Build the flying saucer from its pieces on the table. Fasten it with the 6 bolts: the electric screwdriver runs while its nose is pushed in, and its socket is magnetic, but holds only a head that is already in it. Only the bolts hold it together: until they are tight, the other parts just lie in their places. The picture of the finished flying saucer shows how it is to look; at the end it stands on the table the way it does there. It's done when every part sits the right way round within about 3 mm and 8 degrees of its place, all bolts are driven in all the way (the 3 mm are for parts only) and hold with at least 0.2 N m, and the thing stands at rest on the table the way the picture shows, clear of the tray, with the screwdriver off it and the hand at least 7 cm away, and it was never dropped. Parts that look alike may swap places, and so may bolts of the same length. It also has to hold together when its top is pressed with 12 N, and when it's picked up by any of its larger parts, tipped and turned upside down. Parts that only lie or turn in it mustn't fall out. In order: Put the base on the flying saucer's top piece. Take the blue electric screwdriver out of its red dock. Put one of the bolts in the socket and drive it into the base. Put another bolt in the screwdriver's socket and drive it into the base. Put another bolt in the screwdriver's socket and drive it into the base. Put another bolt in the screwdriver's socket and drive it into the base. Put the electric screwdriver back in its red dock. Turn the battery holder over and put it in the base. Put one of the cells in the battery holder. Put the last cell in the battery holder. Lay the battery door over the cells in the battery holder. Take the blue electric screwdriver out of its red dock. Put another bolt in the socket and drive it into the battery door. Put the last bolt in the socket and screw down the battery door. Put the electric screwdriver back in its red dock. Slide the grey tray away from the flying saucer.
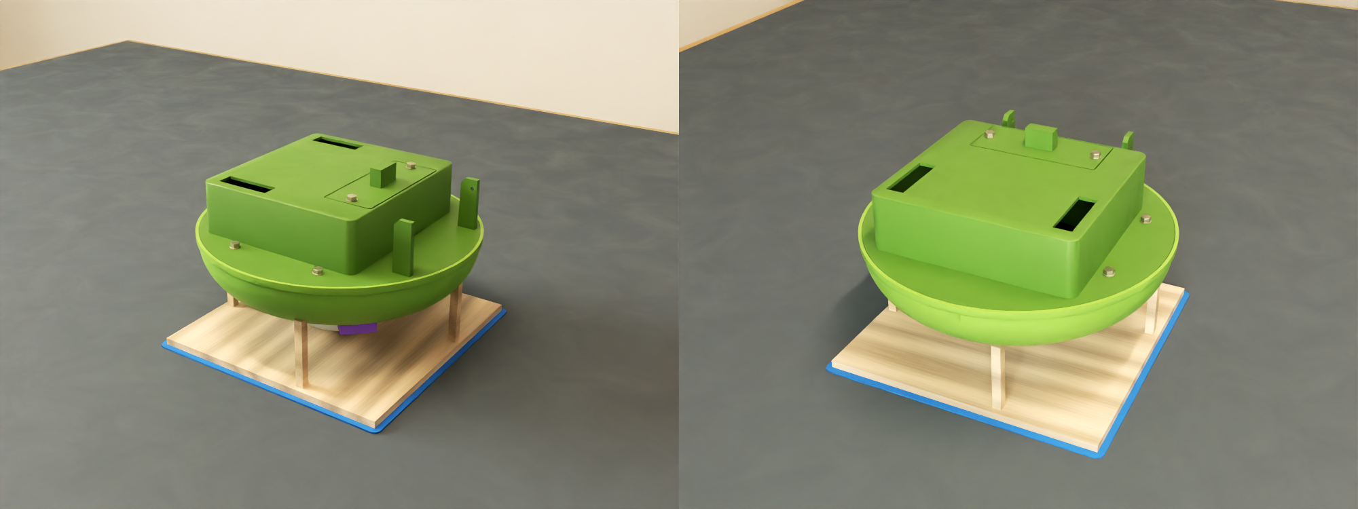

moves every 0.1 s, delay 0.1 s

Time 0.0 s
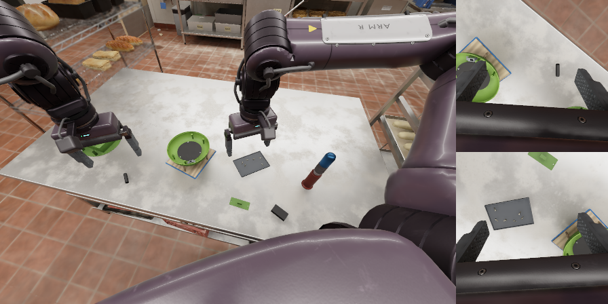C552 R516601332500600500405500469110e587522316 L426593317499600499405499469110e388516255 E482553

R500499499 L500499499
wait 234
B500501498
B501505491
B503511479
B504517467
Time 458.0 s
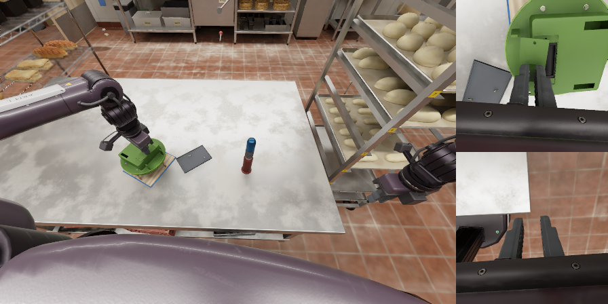C554 R614628297500600500600500500020e632544228 L419636350492599508417489554007e382549287 E510555

L494505505501496500500
L499503500
hold
L500500499
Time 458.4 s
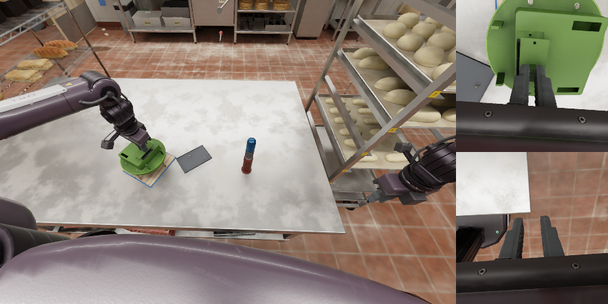C554 R614628297500600500600500500020e632545228 L415638353492599509413488547007e382550288 E510555

hold
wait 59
L500500499
L500502499
L500504499501499500500
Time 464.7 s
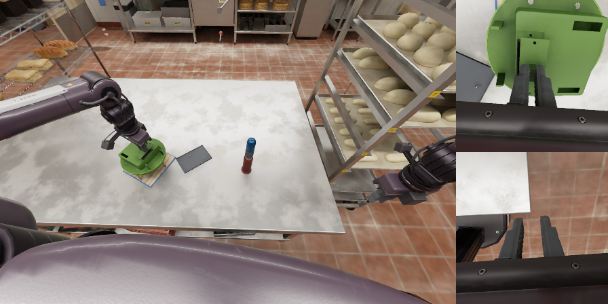C554 R614628297500600500600500500020e632545228 L415638354492599509413488547007e382550288 E510555

L500504498
L500504498
L500504499
L500504499
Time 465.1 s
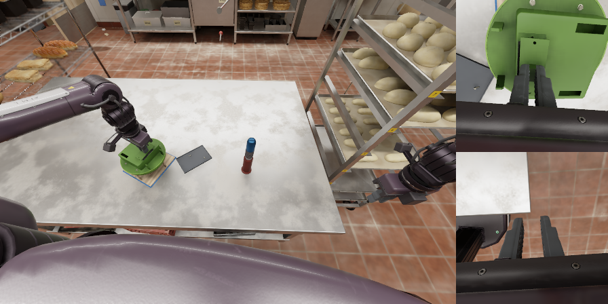C554 R614628297500600500600500500020e632545228 L416640353491599510412488546007e382551288 E510555

L500503499
hold
L499500497
L498500496
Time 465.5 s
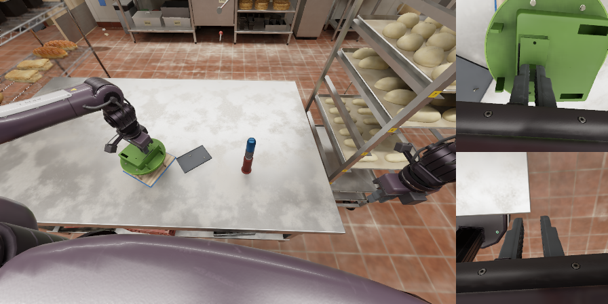C554 R614628297500600500600500500020e632545228 L416642353491599510412488547007e382551288 E510555

L498500496
L499500497500500501500
L499501498499500501500
L499502498498500501500
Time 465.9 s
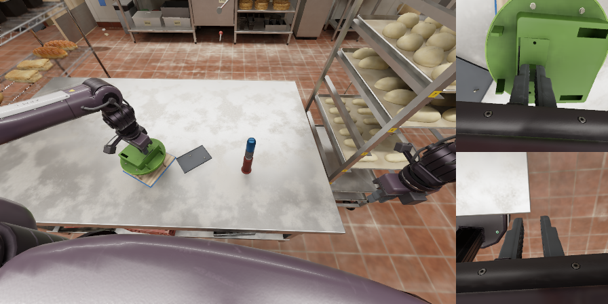C554 R614628297500600500600500500020e632545228 L415642353491599510412487547007e382551288 E510555

L499502498497500502500
L500502498
L502501498
L503501498
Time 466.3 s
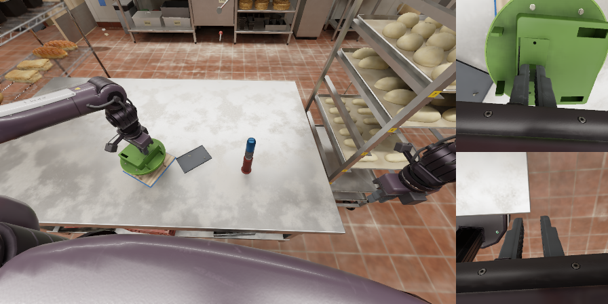C554 R613628297500600500600500500020e631545228 L415642352489599507413487547007e383551290 E510555

L503501498
L503501498499500499500
L502501498497500496500
L502502499496500493500
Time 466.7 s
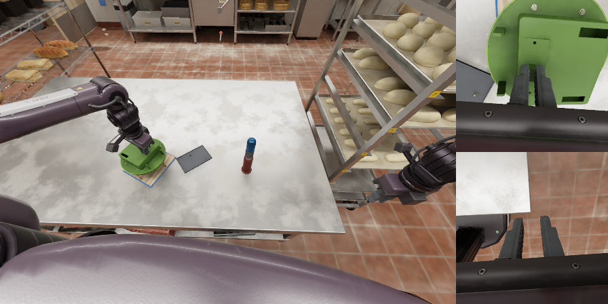C554 R614628297500600500600500500020e632545228 L416642352489599506413487547007e384551291 E510555

L502502499496500492500
L502502499498500493500
L502501500499500496500
L502501501
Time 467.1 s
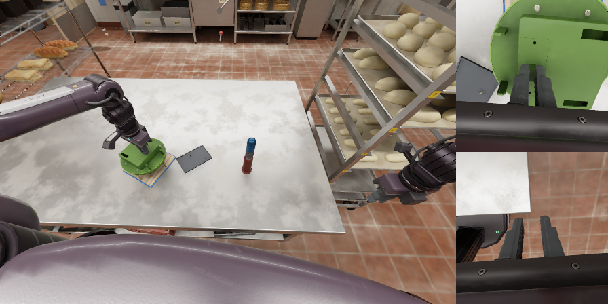C554 R614628297500600500600500500020e632545228 L416643353498600501412498547007e384551291 E510555

hold
L501501500
L500501499
hold
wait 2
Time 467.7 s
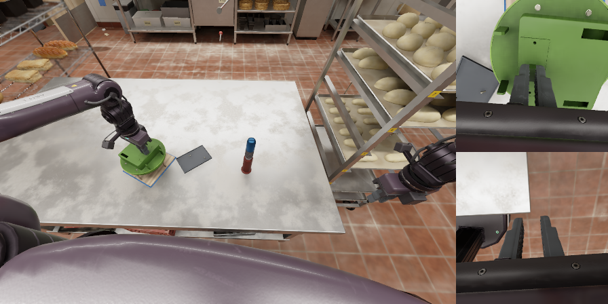C554 R614628297500600500600500500020e632544228 L416643353499600500412499547007e384552291 E510555

hold
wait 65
L500501499501500499514
L500501499501500500509
L500501499500500500500
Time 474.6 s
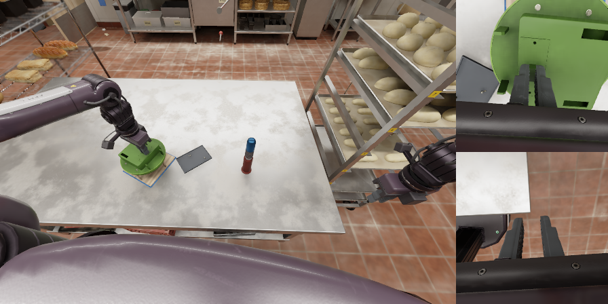C554 R614628297500600500600500500020e632544228 L416643353499600500412499547007e383552290 E510555

hold
hold
hold
hold
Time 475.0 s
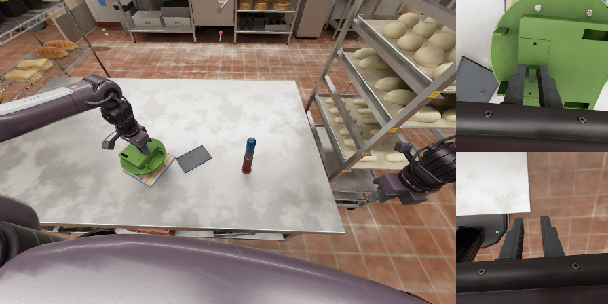C554 R614628297500600500600500500020e632545228 L416643352499600500412500547016e384552290 E510555

L500497499
L500494499
L502490499500501500500
L507487499500502500540
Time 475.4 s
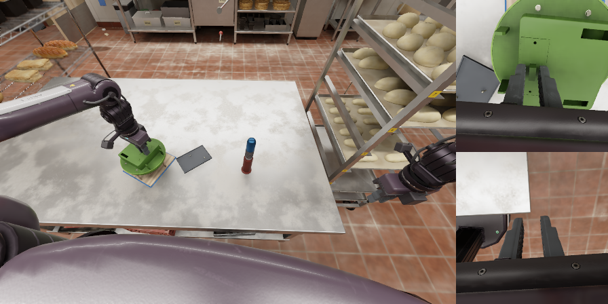C554 R614628297500600500600500500020e632545228 L416642352499600500412499547016e383551290 E510555

L516485498500505500540e504492506
Re500502502 L526484497500509500540e508488511
L536485498500512500540e513485516
Re500500502 L544488497500515500540e518481522
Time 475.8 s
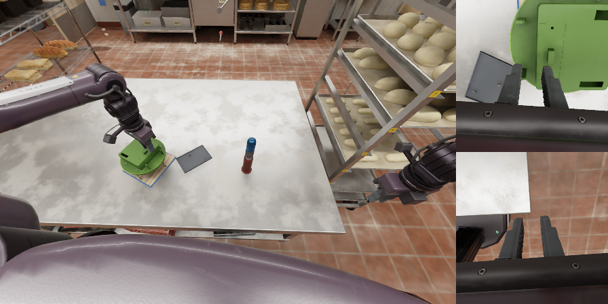C554 R614627297500600500600500500020e632544228 L425634352500600500417500556031e385547292 E510555

L548488497500516500531e522481524
L548489497500516500500e526481525
L547489497500516500500e528483524
L549487498500516500500
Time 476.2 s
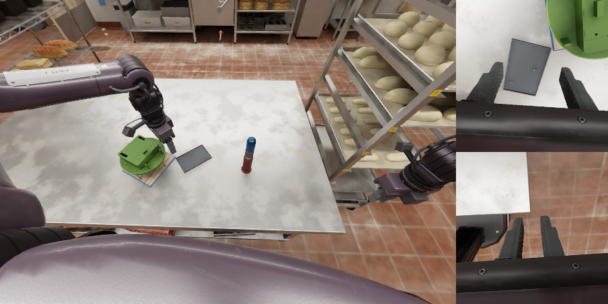C554 R613627297500600500600500500020e632545228 L445629351499600501433499574069e393539301 E510555

L548489497500517500500e533488523
L548489497500517500500e536483520
L548488498500516500500
L548489498500516499500e538489517
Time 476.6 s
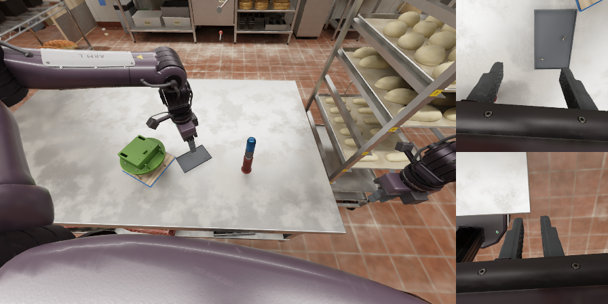C554 R613627297500600500600500500020e631545227 L467624351499600501455499589069e407532311 E510555

L547490496500516499500
L547489496500516500500
L547489497500516500500
L547488498500516500500
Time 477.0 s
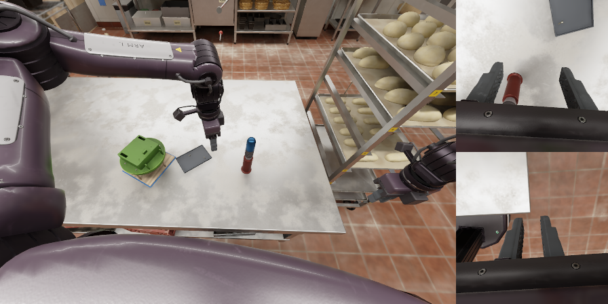C554 R613627297500600500600500500020e631545227 L489620350499600501478499598069e424528317 E510555

L547489497500516500500e544492505
L547489497500517499500e547486499
L543489498500515499500e546485495
L539489498501513500500
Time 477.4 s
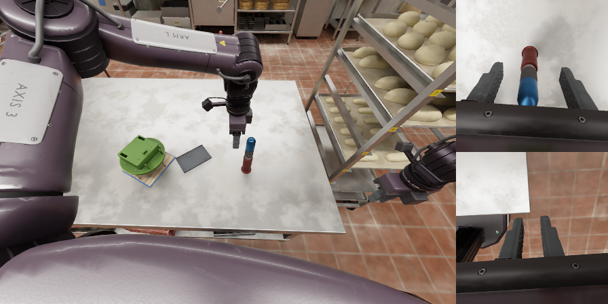C554 R613627297500600500600500500020e631545227 L510615349499600500503500600069e443523319 E510555

L530491498501510500500
L518495498500507499500
L508497499500504499500
hold
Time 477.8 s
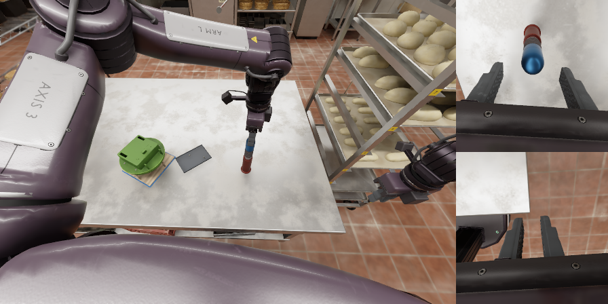C554 R613627297500600500600500500020e631545228 L521612349499600501516499599069e456521317 E510555

L499499499
hold
hold
hold
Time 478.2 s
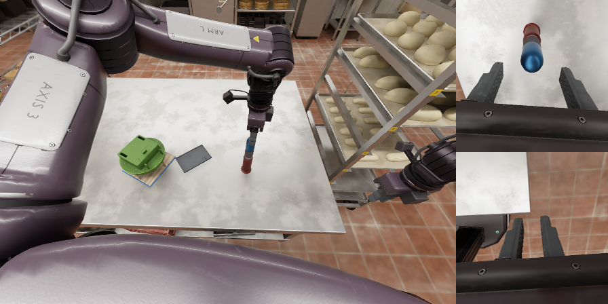C554 R613627297500600500600500500020e631545227 L522612349499600501517499599069e457521317 E510555

hold
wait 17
L499500499500500500490
L499504499
L498510499
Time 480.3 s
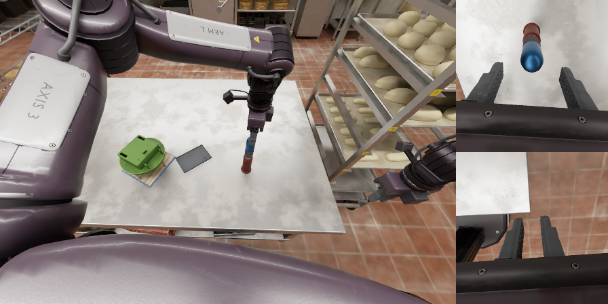C554 R613627297500600500600500500020e631545227 L522612349499600501517499599069e457521317 E510555

L498520499
L498528499
L499532500500500500500
L499532500
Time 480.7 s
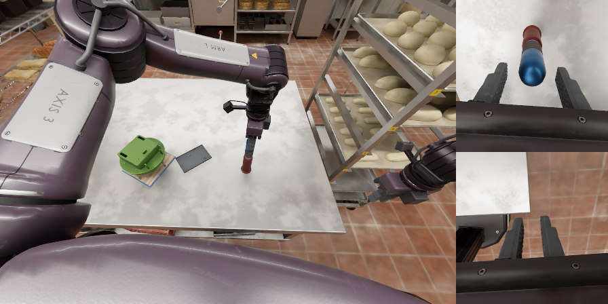C554 R613627297500600500600500500020e631545227 L522622349499600501517500599059e458525319 E510555

L499529499500500500500
L499525499e509513502
L499519499
L498513498
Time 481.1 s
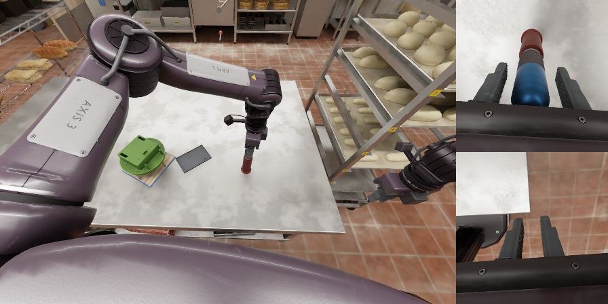C554 R613628297500600500600500500020e631545227 L522635349499600500517500599059e460533320 E510555

L498507499
L498503499
L498502499
hold
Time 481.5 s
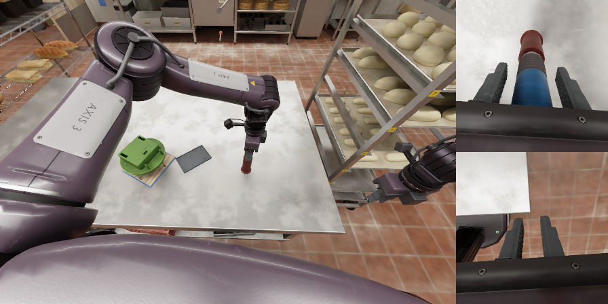C554 R613628297500600500600500500020e631545228 L522638349499600501517499599059e461535321 E510555

L498502499500500500460
L498502499500500500460
L498502499500500500460
hold
L498502499500500500460
L498502499500500501463
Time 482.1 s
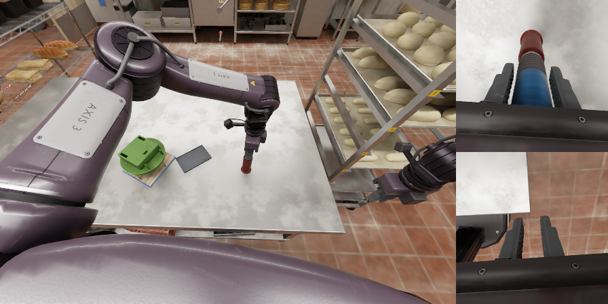C554 R613628297500600500600500500020e631545228 L522638349499600501517499599037e461535321 E510555

hold
L498502500500500500500
hold
hold
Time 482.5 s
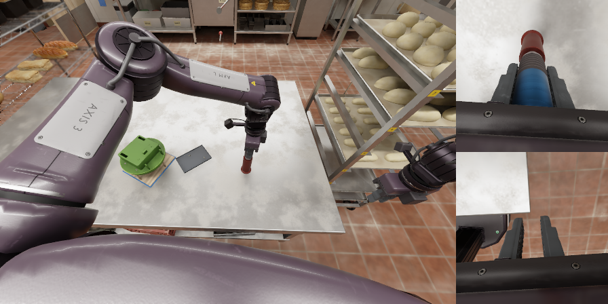C554 R613628297500600500600500500020e631545228 L522638349499600500517500599034e461536321 E510555

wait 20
L498501500
L498499500
L498493500
L498483499
L498471499
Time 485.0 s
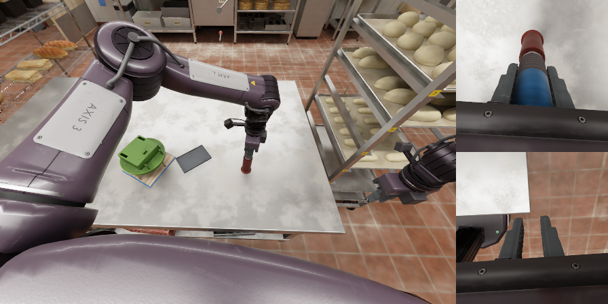C554 R613628297500600500600500500020e631545228 L522637349499600500517500599034e461535321 E510555

L499461498
L499455498
L499452498e498475491
L499454499
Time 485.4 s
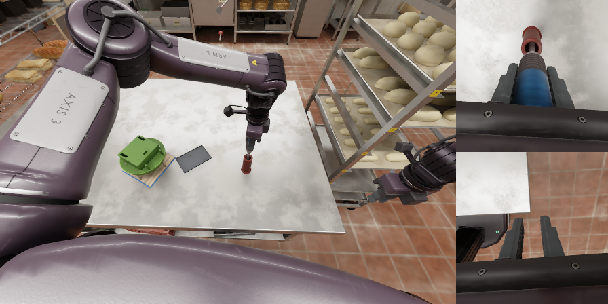C554 R613627297500600500600500500020e631545227 L522622349499600501517499599034e458527319 E510555

L499458499
L499466499500500499500
L498477499e502486493
L498486499
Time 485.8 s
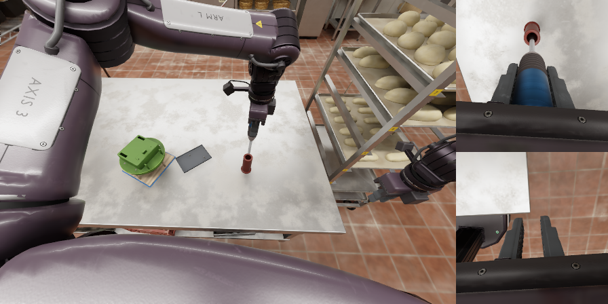C554 R613627297500600500600500500020e631545227 L522604349499600501517499599034e456517315 E510555

L499493499
hold
hold
hold
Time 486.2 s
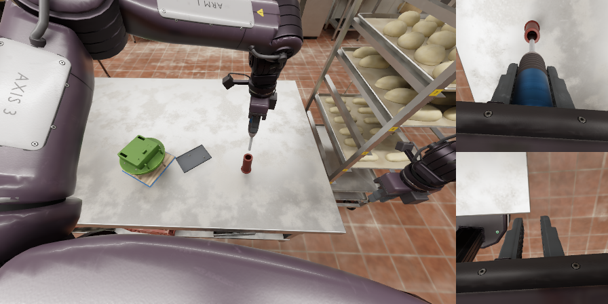C554 R613627297500600500600500500020e631545227 L522600349500600501517500599034e457514314 E510555

hold
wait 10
B500504505
B500513519
B499524537
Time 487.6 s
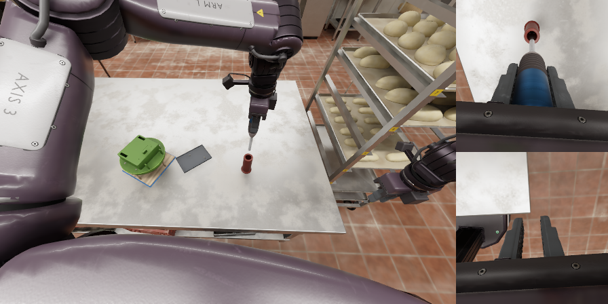C554 R613627297500600500600500500020e630545227 L522600349499600501517499599034e456514314 E510555

B498534551
B498540559
B498541560
B498537555
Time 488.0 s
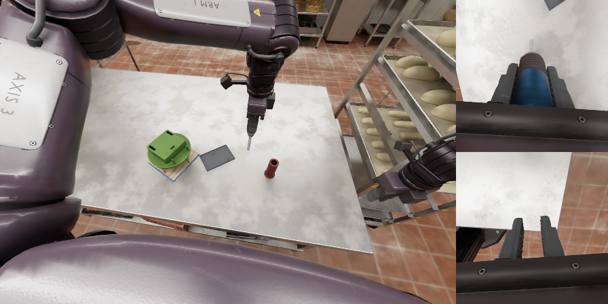C554 R612627297500600500600500500020e630545228 L521600349500600500517500599034e455514314 E510555

B498529543
B499518526
B500506510
hold
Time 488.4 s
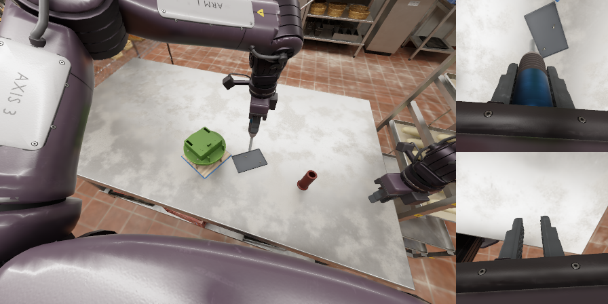C554 R614626296501600500600499500020e633545226 L523600348500600500517499599034e459514313 E510555

hold
hold
hold
hold
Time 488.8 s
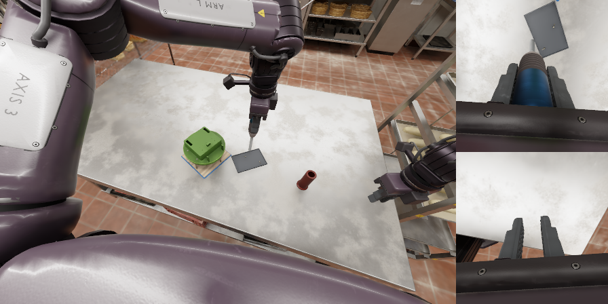C554 R613627297500600500600500500020e630545227 L522600349499600501517500599034e456514314 E510555

hold
hold
hold
hold
